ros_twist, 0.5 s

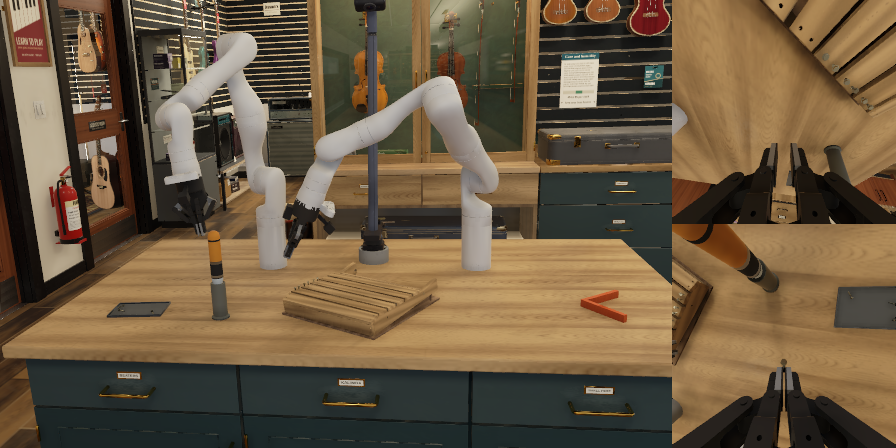R 374 -452 215, 1 15 -99, 12 -98 -15, 2. L 344 -206 143, 0 -42 -91, 98 17 -8, 14. Camera 2002 176 633, -96 -14 -24, -14 99 -4

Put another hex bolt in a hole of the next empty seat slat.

right_twist: {linear: {x: -0.027, y: 0.084, z: 0.001}, angular: {x: 0.10, y: -0.14, z: 0.71}}
right_gripper: {position: 0.000}
left_twist: {linear: {x: -0.007, y: -0.034, z: 0.007}, angular: {x: -0.15, y: -0.16, z: -0.30}}
left_gripper: {position: 0.014}
